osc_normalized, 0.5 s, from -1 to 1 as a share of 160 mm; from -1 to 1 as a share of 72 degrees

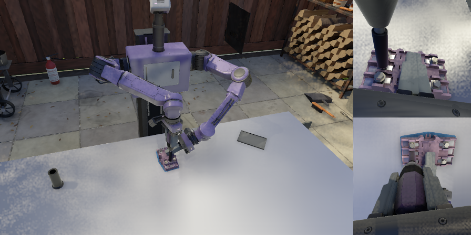R 533 -60 163, 0 -1 -100, -97 -26 0, 34. L 492 -60 50, 4 -91 -41, -100 -5 0, 0. Base. Camera 1320 -309 958, -74 25 -62, 29 96 4

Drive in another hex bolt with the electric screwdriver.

[0.000, -0.001, -0.009, 0.000, 0.000, 0.000, 1.00, 0.000, 0.000, 0.000, 0.000, 0.000, 0.000, 1.00, 0.000, 0.000, 0.000]
